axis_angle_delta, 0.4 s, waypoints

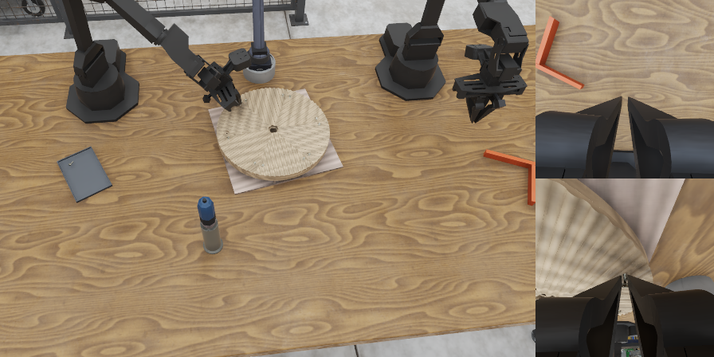R 169 -75 818, -18 51 -84, -95 -32 1, 6. L 400 469 957, 10 0 -100, -1 -100 -1, 6. Camera 1031 -111 1744, -54 8 -84, 11 99 2

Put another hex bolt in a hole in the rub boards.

right position: 0.0 0.0 -0.2; gripper: 0.0
left position: 0.0 0.0 -0.1; rotation: -0.68 0.71 0.19 0.8; gripper: 0.6
